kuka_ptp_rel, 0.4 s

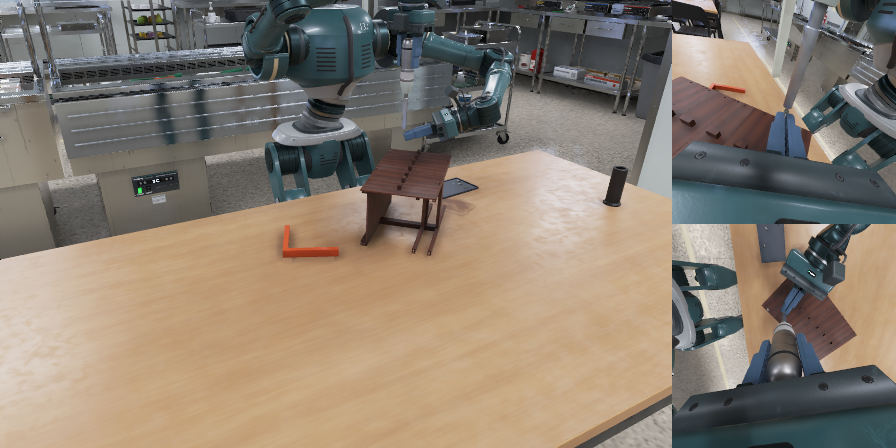R joints 116 8 -84 87 -64 100 -21, 381 40 403, -1 1 -100, 97 25 0, 34. L joints 75 44 -92 92 -27 68 -95, 386 51 216, -47 -82 -32, -87 50 1, 2. Torso joints 398. Base. Camera 1476 -726 621, -79 41 -45, 46 89 0

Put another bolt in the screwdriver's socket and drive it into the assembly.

R: PTP_REL {A1 -0.44, A2 -0.19, A3 -0.32, A4 0.08, A5 -0.43, A6 -0.44, A7 0.03}
R: GRIP(0.0)
L: PTP_REL {A1 0.06, A2 0.03, A3 0.06, A4 -0.02, A5 0.04, A6 0.09, A7 0.06}
L: GRIP(0.2)
